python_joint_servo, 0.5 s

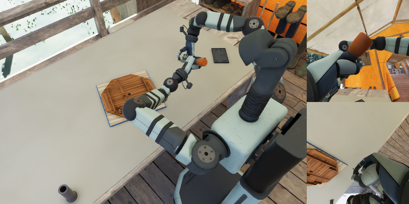R joints 130 30 48 75 57 -68 84, 531 -145 197, 16 88 -44, -52 -31 -80, 0, tips 15 32 91, 16 43 91, 5 36 59, -8 34 52. L joints 104 17 55 105 -51 -4 -46, 384 -166 272, -39 -90 -21, -47 39 -79, 0, tips 29 -53 87, 17 -31 58, 5 -30 58, -8 -28 52. Torso joints 593. Base. Camera -74 531 994, 48 -39 -79, -66 -75 -4
right.servo_j([2.266, 0.521, 0.842, 1.311, 0.991, -1.185, 1.459])
right.gripper.move(0.000)
right.move_thumb(0.015, 0.032, 0.091)
right.move_index(0.016, 0.043, 0.091)
right.move_middle(0.005, 0.036, 0.059)
right.move_ring(-0.008, 0.034, 0.052)
left.servo_j([1.819, 0.299, 0.959, 1.833, -0.891, -0.078, -0.796])
left.gripper.move(0.000)
left.move_thumb(0.029, -0.053, 0.087)
left.move_index(0.017, -0.031, 0.058)
left.move_middle(0.005, -0.030, 0.058)
left.move_ring(-0.008, -0.028, 0.052)
torso.move(0.593)
base.move(0.000, 0.000, 0.000)

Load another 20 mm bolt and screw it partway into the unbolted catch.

right.servo_j([2.285, 0.481, 0.796, 1.297, 0.990, -1.224, 1.414])
right.move_thumb(0.015, 0.034, 0.090)
right.move_index(0.016, 0.042, 0.091)
right.move_middle(0.005, 0.036, 0.058)
left.servo_j([1.824, 0.300, 0.958, 1.835, -0.888, -0.077, -0.795])
left.gripper.move(0.001)
left.move_thumb(0.028, -0.055, 0.085)
left.move_index(0.018, -0.038, 0.047)
left.move_middle(0.005, -0.039, 0.047)
left.move_ring(-0.008, -0.038, 0.044)
base.move(0.000, 0.000, 0.001)
